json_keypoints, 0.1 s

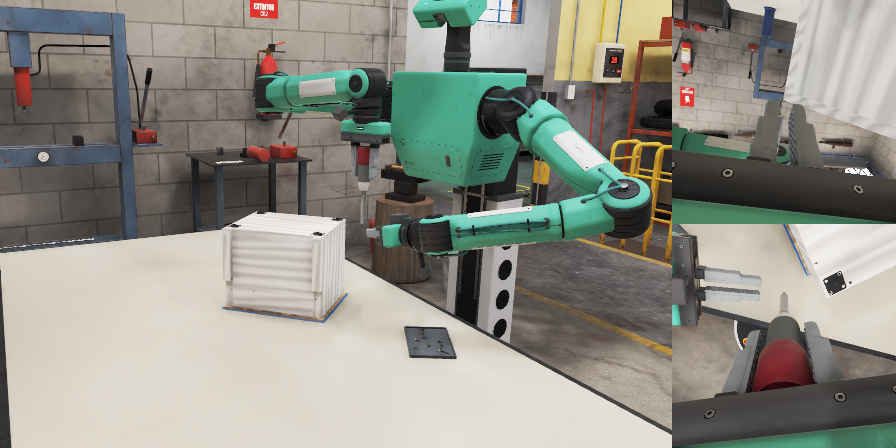R 438 79 331, 0 -1 -100, 32 -95 1, 36. L 438 124 190, -1 -98 -19, 100 -1 0, 10. Base. Camera 1371 1210 559, -58 -78 -24, -80 60 2
{"right": {"points": [439.0, 81.2, 450.5, 429.4, 105.9, 330.2, 447.5, 52.9, 330.9]}, "left": {"points": [439.1, 242.1, 213.0, 453.4, 124.2, 190.3, 423.4, 124.3, 190.3]}, "base": [0.0, 0.0, 0.000]}

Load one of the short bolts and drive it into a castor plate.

{"right": {"points": [440.6, 78.9, 461.6, 432.6, 99.2, 341.3, 447.0, 54.7, 341.9]}, "left": {"points": [441.3, 251.6, 212.9, 455.4, 135.6, 182.0, 425.4, 135.7, 182.4]}}
